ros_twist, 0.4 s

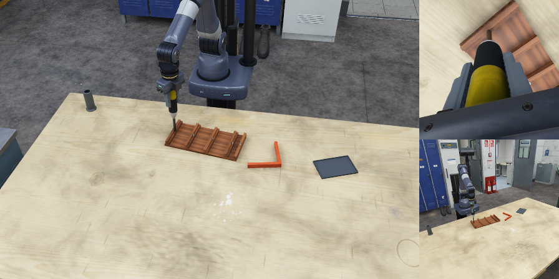R 480 -82 179, 0 -1 -100, -87 49 0, 36. Base. Camera 1847 368 1256, -73 -16 -67, -20 98 -2

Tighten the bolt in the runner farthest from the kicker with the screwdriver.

twist: {linear: {x: -0.002, y: -0.001, z: -0.003}, angular: {x: 0.00, y: 0.00, z: 0.00}}
gripper: {position: 0.000}
cmd_vel: {linear: {x: 0.000, y: 0.000}, angular: {z: 0.000}}
